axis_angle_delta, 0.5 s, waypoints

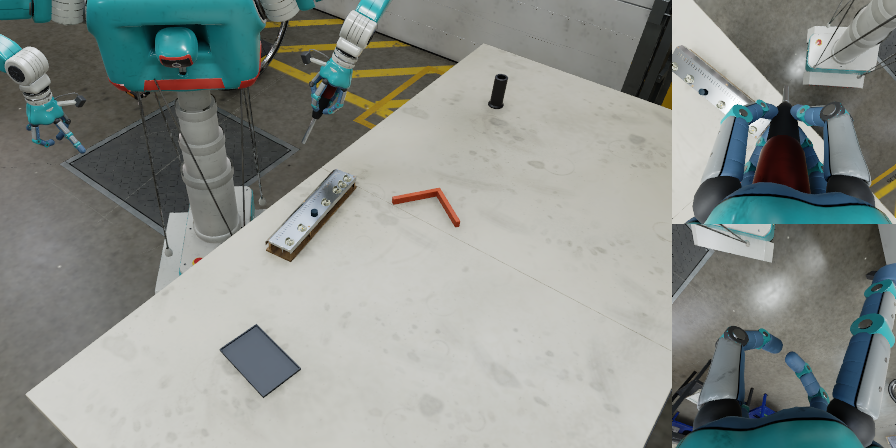R 350 -292 139, -1 0 -100, 83 -56 0, 10, tips 0 -11 111, 97 0 108, 0 12 111, -93 0 111. L 326 375 204, 11 -42 -90, -68 -69 25, 22, tips 0 19 121, 18 0 122, 0 -17 122, -18 0 121. Base. Camera 1655 330 1091, -71 5 -70, 6 100 0

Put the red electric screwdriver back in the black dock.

right position: -0.2 0.6 0.0; rotation: 0.01 -0.12 -0.99 0.4; thumb: 0.0 0.0 0.0; index: 0.0 0.0 0.0; middle: 0.0 0.0 0.0; ring: -0.3 0.0 -0.3
left position: 0.4 0.8 0.1; rotation: 1.00 -0.06 -0.03 0.4; gripper: 0.7; thumb: 0.0 -2.1 -1.3; index: -3.2 0.1 -2.2; middle: 0.0 3.1 -2.2; ring: 3.2 0.1 -2.3
base: -12.5 -1.2 7.9
